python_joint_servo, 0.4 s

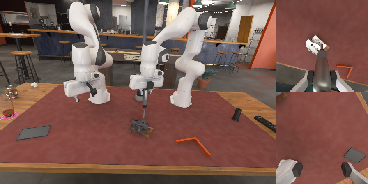R joints 38 -23 -38 157 -20 44 -28, 440 -344 221, 0 0 -100, 71 -71 0, 80. L joints 58 -3 -10 135 -1 47 -112, 397 -2 246, 0 0 -100, -34 94 0, 31. Camera 1167 -93 597, -91 5 -41, 3 100 6
right.servo_j([0.660, -0.408, -0.657, 2.738, -0.356, 0.766, -0.482])
right.gripper.move(0.080)
left.servo_j([1.006, -0.045, -0.182, 2.362, -0.012, 0.822, -1.960])
left.gripper.move(0.031)

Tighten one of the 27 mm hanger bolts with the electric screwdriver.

left.servo_j([0.996, -0.021, -0.189, 2.362, -0.006, 0.799, -1.979])
left.gripper.move(0.000)
